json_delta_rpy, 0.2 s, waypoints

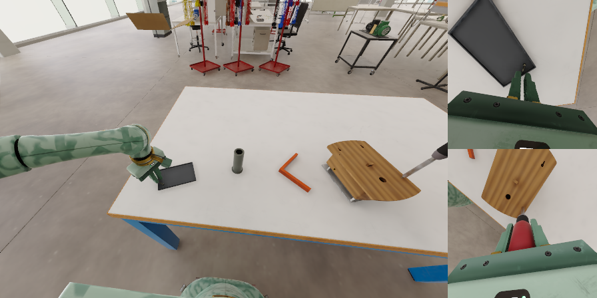R 496 -556 1031, 2 2 -100, 86 -51 0, 35. L 452 289 797, 0 0 -100, -90 43 0, 8. Base. Head 6 48. Camera 177 7 1295, 67 6 -74, 10 -100 0

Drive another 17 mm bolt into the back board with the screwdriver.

{"right": {"position": {"x": 0.0, "y": 0.0, "z": -8.0}, "rotation": {"roll": 0.0, "pitch": 0.2, "yaw": 0.7}, "grip": 0.23}, "left": {"position": {"x": 0.2, "y": 0.7, "z": 0.2}, "grip": 0.16}, "base": {"forward": 0.0, "left": 0.3, "turn_left": 0.0}}
